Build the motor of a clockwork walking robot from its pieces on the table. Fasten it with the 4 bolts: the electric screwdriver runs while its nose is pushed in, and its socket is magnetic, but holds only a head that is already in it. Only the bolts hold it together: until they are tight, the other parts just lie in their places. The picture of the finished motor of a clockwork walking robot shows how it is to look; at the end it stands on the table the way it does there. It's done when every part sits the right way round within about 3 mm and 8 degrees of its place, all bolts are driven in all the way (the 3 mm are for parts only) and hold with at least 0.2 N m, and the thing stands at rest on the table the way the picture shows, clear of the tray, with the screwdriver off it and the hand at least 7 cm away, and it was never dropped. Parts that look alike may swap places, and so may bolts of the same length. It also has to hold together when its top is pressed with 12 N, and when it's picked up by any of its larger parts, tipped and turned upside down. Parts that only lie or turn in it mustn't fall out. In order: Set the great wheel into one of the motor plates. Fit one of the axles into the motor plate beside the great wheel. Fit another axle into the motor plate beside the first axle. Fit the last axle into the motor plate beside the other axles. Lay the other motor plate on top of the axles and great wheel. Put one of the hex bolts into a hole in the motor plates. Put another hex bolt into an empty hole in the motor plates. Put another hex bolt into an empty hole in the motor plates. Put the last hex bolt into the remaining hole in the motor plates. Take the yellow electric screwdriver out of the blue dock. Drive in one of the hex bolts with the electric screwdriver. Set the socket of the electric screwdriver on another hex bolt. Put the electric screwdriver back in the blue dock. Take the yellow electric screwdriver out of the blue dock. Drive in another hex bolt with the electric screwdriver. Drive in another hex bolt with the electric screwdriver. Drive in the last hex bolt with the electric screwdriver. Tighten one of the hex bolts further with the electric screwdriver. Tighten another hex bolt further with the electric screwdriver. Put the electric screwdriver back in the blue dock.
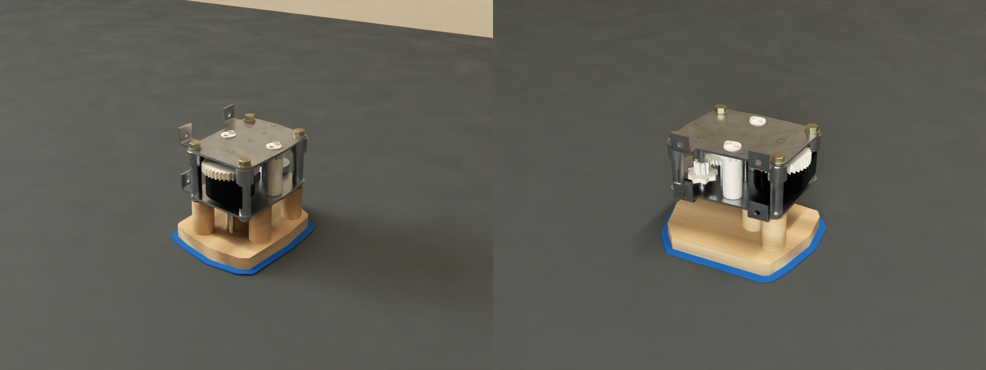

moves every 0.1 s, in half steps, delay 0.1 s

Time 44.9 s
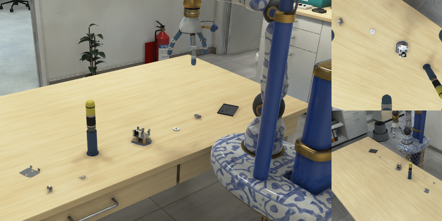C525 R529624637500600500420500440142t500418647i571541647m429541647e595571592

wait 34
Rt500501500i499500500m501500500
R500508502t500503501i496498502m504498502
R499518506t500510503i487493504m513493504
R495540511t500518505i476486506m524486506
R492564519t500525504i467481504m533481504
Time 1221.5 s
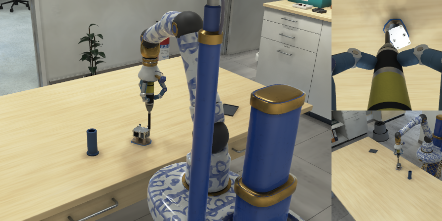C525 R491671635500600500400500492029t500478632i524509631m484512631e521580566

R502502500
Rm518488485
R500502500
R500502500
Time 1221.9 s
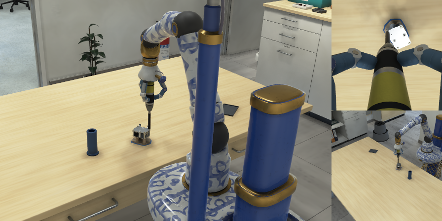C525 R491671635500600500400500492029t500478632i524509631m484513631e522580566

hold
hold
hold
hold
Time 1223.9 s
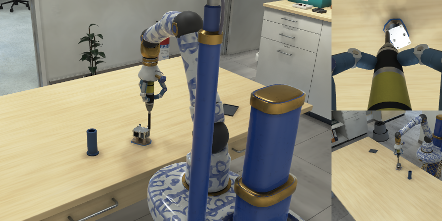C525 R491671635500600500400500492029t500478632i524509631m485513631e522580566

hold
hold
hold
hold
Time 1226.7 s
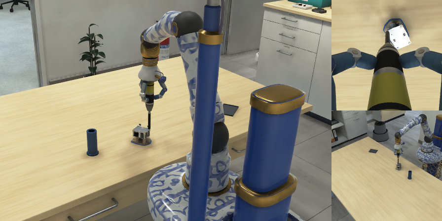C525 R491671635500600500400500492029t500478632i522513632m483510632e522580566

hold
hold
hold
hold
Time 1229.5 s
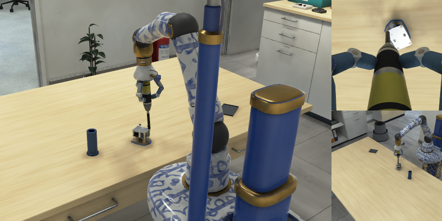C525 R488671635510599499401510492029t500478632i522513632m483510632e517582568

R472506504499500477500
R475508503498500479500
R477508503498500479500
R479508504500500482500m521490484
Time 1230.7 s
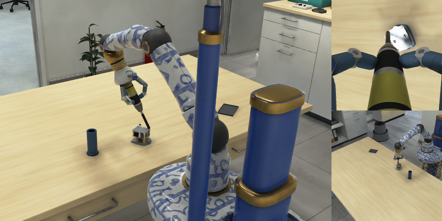C525 R477674637542591495409541491029t500478632i522513632m483510632e498596576

hold
hold
Ri478489484
hold
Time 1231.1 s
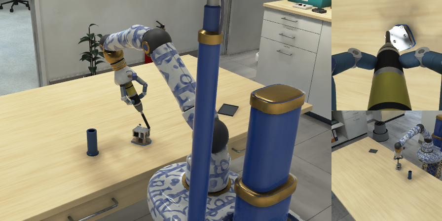C525 R477674637542591495409541491029t500478632i522513632m483510632e498596576

hold
hold
hold
hold
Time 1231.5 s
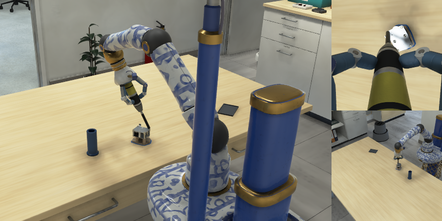C525 R477674637542591495409541491029t500478632i522513632m483510632e498596576

hold
hold
hold
hold
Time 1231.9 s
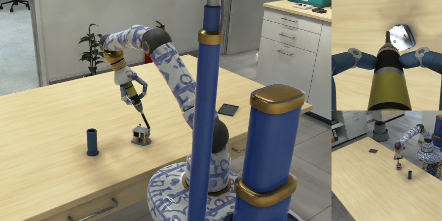C525 R477674637542591495409541491029t500478632i522513632m483510632e498596576

hold
hold
hold
hold
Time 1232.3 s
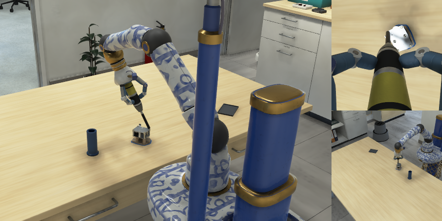C525 R477674637542591495409541491029t500478632i522513632m483510632e498596576

hold
hold
hold
Ri477489484
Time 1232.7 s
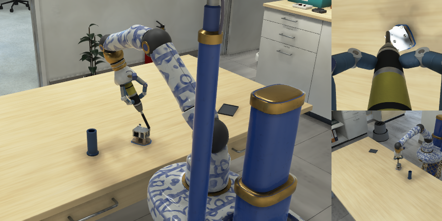C525 R477674637542591495409541491029t500478632i522513632m483510632e498596576

hold
hold
hold
hold
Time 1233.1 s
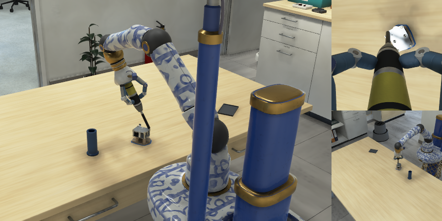C525 R477674637542591495409541491029t500478632i522513632m483510632e498596576

hold
hold
hold
hold
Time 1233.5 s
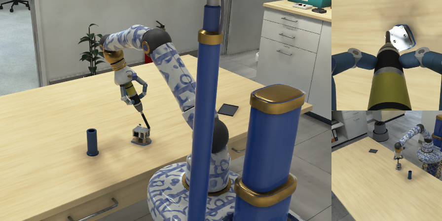C525 R477674637542591495409541491029t500478632i522513632m483510632e498596576

R500492500
R500484500502504500500
R502482500508518502500m521490484
R504486501516532503500
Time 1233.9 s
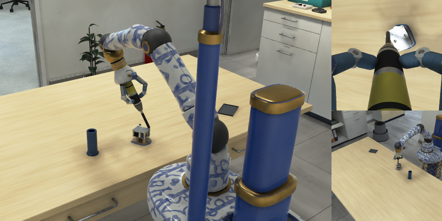C525 R477673637542591495409541493029t500478632i522513632m483510632e498596576

R504490501521546505500
R504492501523556505500
R504492501523558507500
R504492501523560507500
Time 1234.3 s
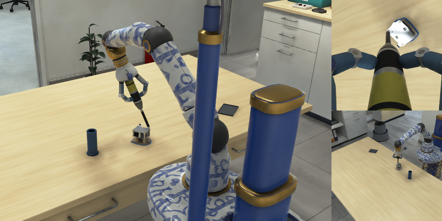C525 R478671637538593496411537527029t500478632i522513632m483510632e499594574

R504492501523560505500
R502492500521560507500
R502492500519560506500
R504492501519562506500
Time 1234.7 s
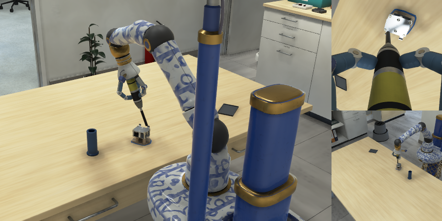C525 R478670637531595496432525569029t500478632i522513632m483510632e500592572

R502494500519562506500e495494485
R504494499519562506500
R502494498517560506500
R502494498515560507500
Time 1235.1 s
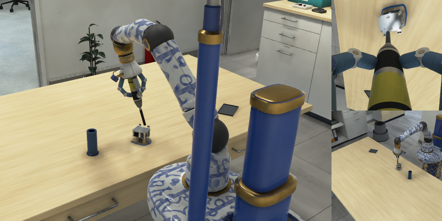C525 R479669638525597497470511595029t500478632i522513632m483510632e500591569

R502494500515562507500m522491484
R502496498515564507500
R502496498513562507500i478488483
R502496500513562507500
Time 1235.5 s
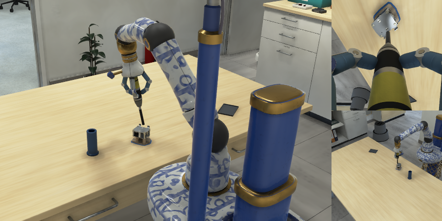C525 R479669638519598498516499599029t500478632i522513632m483510632e500589567

R502496500511564506500
R500496500509564506500
R502496500508564508500
R502496500508562508500
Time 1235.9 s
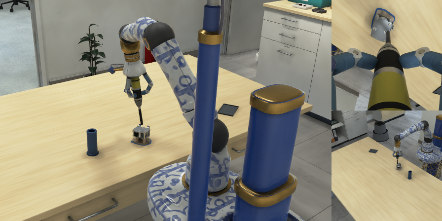C525 R479668638513599498560494580029t500478632i522513632m483510632e500589565

R500496500508564508500
R500496500507564508500
R500498500505564507500
R502498502505564507500
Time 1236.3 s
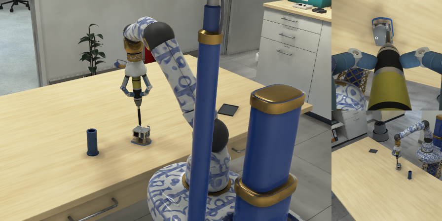C525 R479668638507600499591494542029t500478632i522513632m483510632e500588563

R502500502503560507500
R500500500503552507500e489504494
R500502500501540504500
R500504500502524502500
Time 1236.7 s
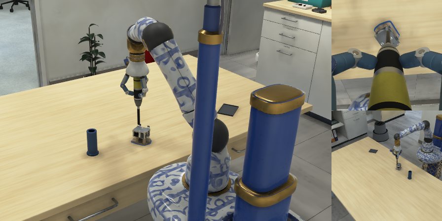C525 R479669639501600499600499499029t500478632i522513632m483510632e498588562

R500504500500512500500
R500500500500504500500t500513491
hold
hold
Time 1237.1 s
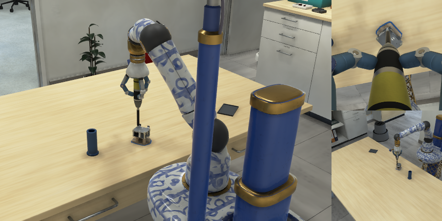C525 R479670639500600500599500487029t500478632i522513632m483510632e497589562

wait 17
Ri478489483
hold
hold
hold
hold
hold
hold
hold
Rm522490483
hold
hold
hold
hold
hold
hold
hold
hold
hold
hold
hold
hold
Rm523491483
hold
hold
hold
hold
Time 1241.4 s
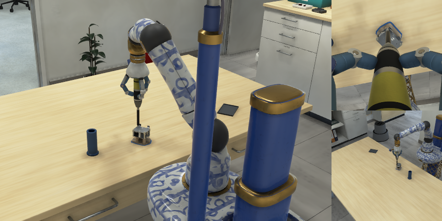C525 R479670639500600500599500487029t500478632i522513632m483510632e497589562

hold
hold
hold
hold
Rm523490483
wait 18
Ri477490484
hold
R500498500
R500502500
R498504500
R500502500
R502500498500480500500m522491484
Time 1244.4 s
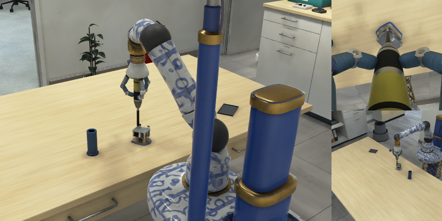C525 R479670639500600500599500487029t500478632i522513632m483510632e497589562

R502502498500452500500
R502502498500436500500m523490483
R504502501498434500500
R504502501498434500500
